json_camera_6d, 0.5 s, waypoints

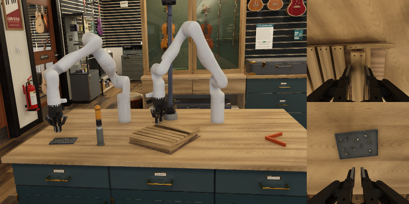R -555 152 1662, 5 97 24, 99 -1 -15, 14. L 35 107 1771, 1 96 27, 65 -21 73, 31. Camera 633, -4 -97 -24
{"right": {"position": [-0.555, 0.152, 1.662], "rotation": [0.138, -0.248, 0.959, 0.989, -0.010, -0.145], "gripper": 0.014}, "left": {"position": [0.035, 0.107, 1.771], "rotation": [-0.761, -0.167, 0.627, 0.648, -0.212, 0.731], "gripper": 0.031}}

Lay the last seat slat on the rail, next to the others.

{"right": {"position": [-0.555, 0.152, 1.662], "rotation": [0.138, -0.248, 0.959, 0.989, -0.010, -0.145], "gripper": 0.014}, "left": {"position": [0.025, 0.117, 1.783], "rotation": [-0.761, -0.166, 0.627, 0.648, -0.210, 0.732], "gripper": 0.022}}
